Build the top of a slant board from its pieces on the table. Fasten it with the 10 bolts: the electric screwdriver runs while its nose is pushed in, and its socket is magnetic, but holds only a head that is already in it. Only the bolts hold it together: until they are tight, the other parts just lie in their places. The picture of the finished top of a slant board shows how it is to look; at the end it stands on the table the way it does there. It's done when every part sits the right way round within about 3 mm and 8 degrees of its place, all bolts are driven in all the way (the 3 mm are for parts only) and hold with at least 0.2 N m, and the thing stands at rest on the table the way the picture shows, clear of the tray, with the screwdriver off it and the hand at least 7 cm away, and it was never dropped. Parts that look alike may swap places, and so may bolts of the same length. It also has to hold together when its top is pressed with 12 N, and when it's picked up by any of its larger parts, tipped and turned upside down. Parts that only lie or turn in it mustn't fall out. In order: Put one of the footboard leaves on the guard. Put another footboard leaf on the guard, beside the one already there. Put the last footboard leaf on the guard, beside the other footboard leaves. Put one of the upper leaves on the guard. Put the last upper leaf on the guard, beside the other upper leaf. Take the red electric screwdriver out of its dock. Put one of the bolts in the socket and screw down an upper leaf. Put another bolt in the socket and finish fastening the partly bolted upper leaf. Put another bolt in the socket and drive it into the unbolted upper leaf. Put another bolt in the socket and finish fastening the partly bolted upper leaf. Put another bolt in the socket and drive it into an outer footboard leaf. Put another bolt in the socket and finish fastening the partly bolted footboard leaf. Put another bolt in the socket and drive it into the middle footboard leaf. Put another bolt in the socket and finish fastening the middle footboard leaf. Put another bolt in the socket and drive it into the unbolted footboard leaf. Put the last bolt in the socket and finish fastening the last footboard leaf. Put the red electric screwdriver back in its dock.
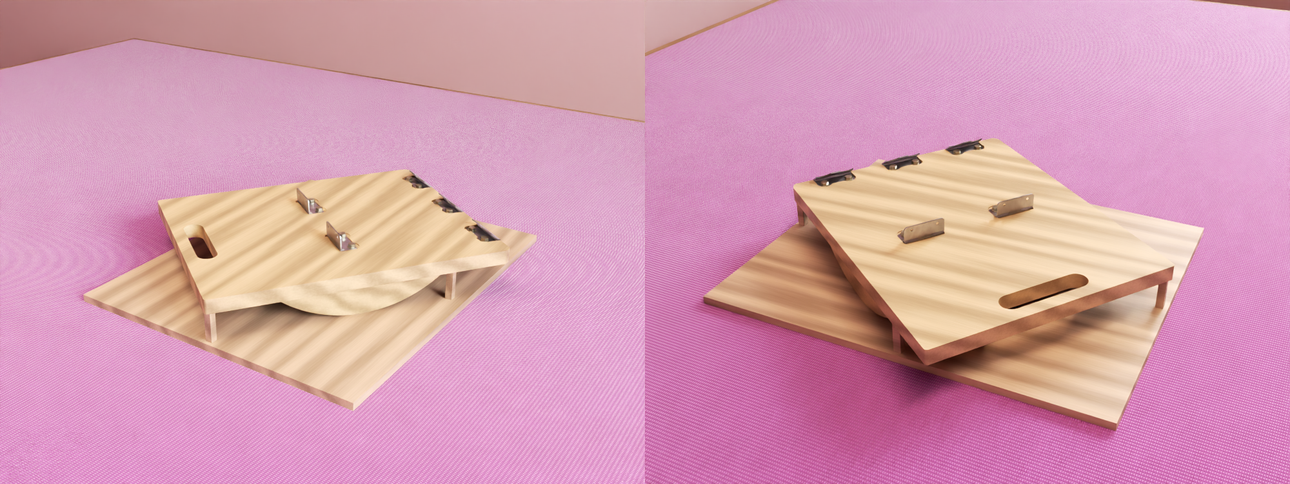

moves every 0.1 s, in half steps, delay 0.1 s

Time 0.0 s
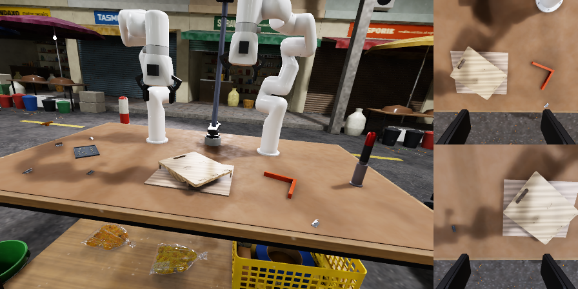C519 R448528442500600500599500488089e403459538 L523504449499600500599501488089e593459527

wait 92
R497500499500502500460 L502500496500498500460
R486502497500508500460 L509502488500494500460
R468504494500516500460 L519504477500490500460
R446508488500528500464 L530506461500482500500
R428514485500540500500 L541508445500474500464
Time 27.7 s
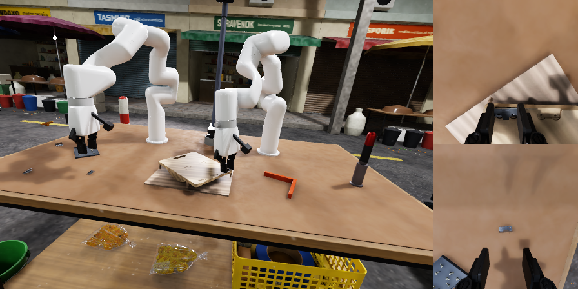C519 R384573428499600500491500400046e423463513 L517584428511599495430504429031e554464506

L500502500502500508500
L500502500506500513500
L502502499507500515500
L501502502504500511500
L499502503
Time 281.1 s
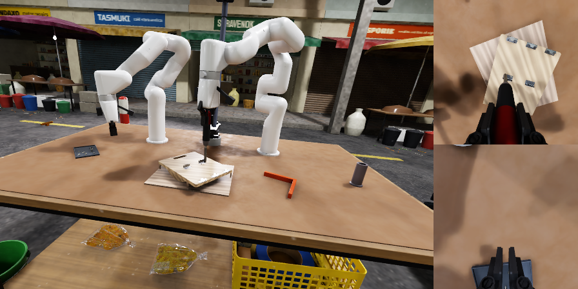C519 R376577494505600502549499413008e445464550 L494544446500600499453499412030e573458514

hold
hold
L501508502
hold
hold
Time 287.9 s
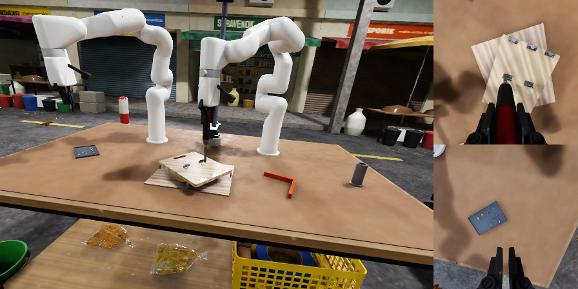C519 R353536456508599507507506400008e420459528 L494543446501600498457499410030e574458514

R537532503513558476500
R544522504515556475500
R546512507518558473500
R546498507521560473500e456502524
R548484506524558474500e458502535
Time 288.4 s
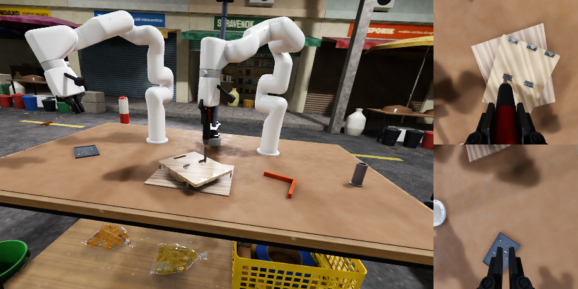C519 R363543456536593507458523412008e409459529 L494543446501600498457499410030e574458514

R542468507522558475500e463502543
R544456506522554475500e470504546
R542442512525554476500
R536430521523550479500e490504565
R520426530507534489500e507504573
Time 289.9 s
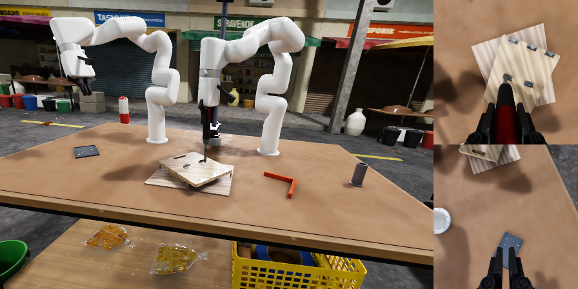C519 R362527472532594486458500409008e416460558 L494543446501600498457499410030e574458514

R466508525493454527500e531500498
R470508523495456526500e530500496
R471506522497458523500e527500495
R471506522499460522500e525500494
R475506520501464521500e524500493
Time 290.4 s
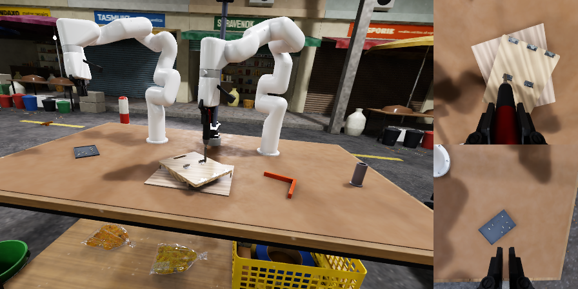C519 R353529479514598489502488401008e424460557 L494543446501600498457499410030e574458514

R477504521504466519500e523500491
R481504519505470516500e518500491
R482504516504472514500e516500492
R483504515504476511500
R487504513505478509500e512500493
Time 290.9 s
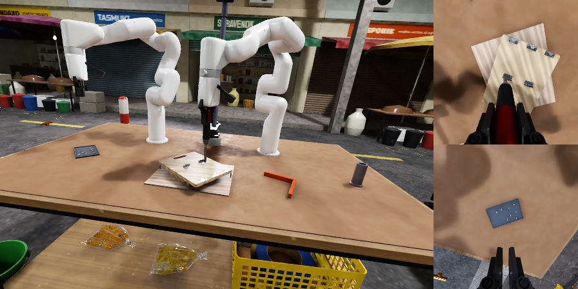C519 R347530484501600493534493406008e429460555 L494543446501600498457499410030e574458514

R488502512505482509500
R491502508504486507500e510500494
R494500506502490503500
R496502505501494502500
hold
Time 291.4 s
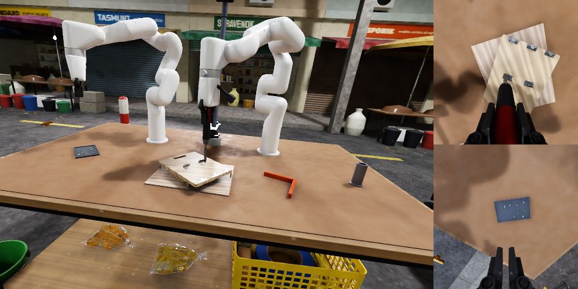C519 R344531487496600497549499413008e431460553 L494543446501600498457499410030e574458514

hold
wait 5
R500498500
R500492500
R500488500
R502500499
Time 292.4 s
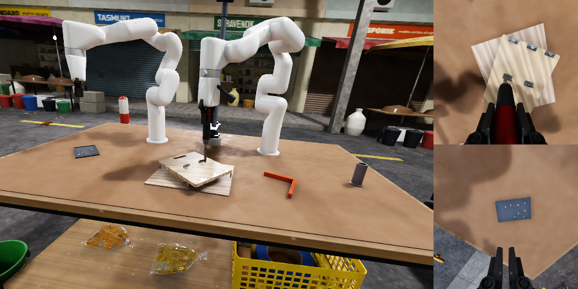C519 R344531487495600497550500413008e431460553 L494543446501600498457499410030e574458514

R502522499
R502554499
R500578500
R501598502e490496483
R501606502
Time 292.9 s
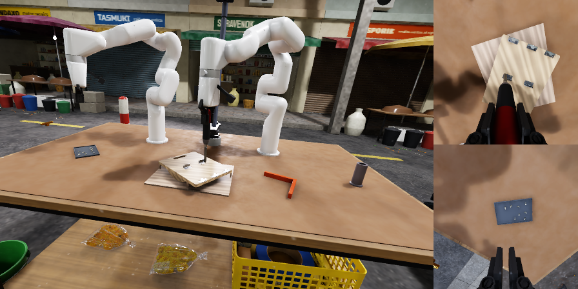C519 R344540487496600497550500413008e430460553 L494543446501600498457499410030e574458514

R501610502
R500610500499500503500
R499606498
R502604499
R500600500
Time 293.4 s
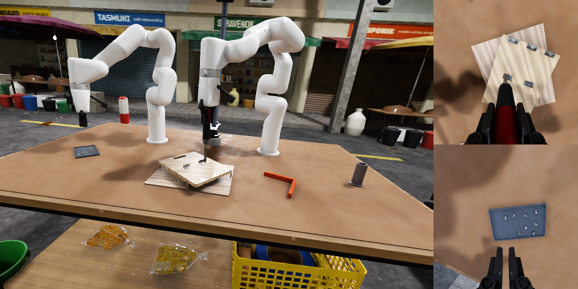C519 R344569487495600498550500413008e421458544 L494543446501600498457499410030e574458514

R498590501
R498572501
R500554500
R500534500
R501516502
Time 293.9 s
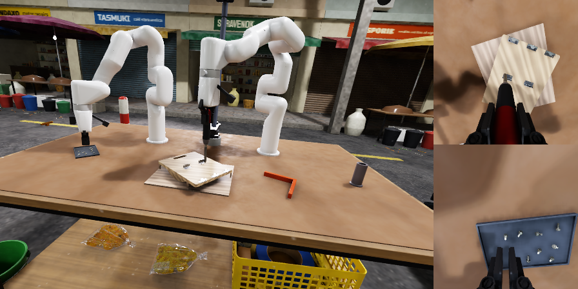C519 R344591487495600498550500413008e407459532 L494543446501600498457499410030e574458514

hold
hold
R499500498
hold
hold
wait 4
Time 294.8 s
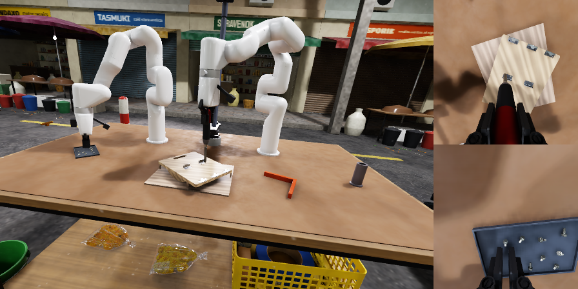C519 R344593487495600497550500413008e405459531 L494543446501600498457499410030e574458514

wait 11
R500504500
R500508500
R500510500500502500500
R500508500
R500506500
hold
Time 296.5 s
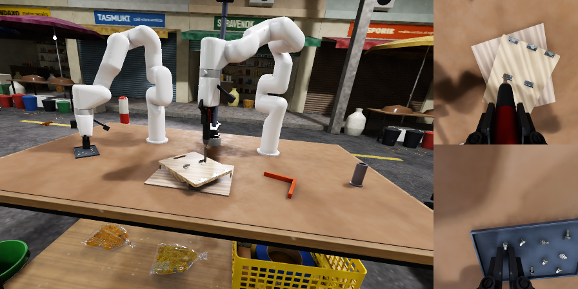C519 R344594487495600497549500413008e404459529 L494543446501600498457499410030e574458514

R500502500
hold
R500502500500500500495
hold
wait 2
R501500502500500500494
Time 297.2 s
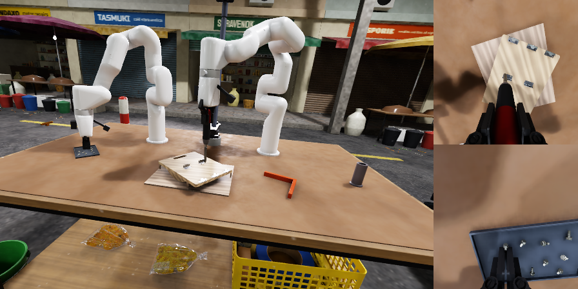C519 R344595487495600497549500413002e404460529 L494543446501600498457499410030e574458514

R501496502
R500500500
hold
hold
hold
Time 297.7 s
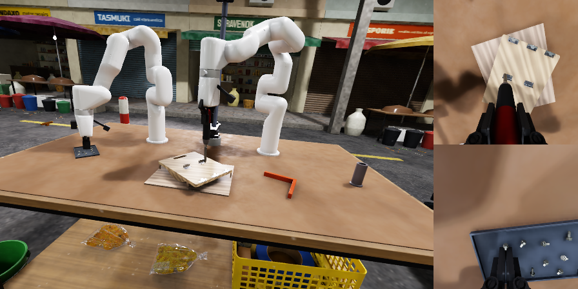C519 R344595487495600497549500413002e404460529 L494543446501600498457499410030e574458514

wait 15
R500494500500502500500 L500492500
R502486499500504500500 L500486500
R510474489502506496500 L497476499498504501500
R519466477505506492500 L495470503499510503500
R532462457506502487500 L487468506497520507500
